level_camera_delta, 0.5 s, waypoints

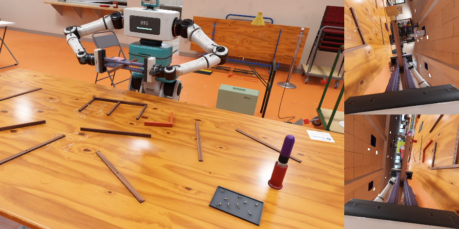R -250 379 1355, 94 0 -34, 0 100 0, 15. L -227 379 1347, -94 0 34, 0 -100 0, 15. Base. Camera 570, 3 44 90, 100 -7 0

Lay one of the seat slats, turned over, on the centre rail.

R503499500500499500485 L498500502500500500515
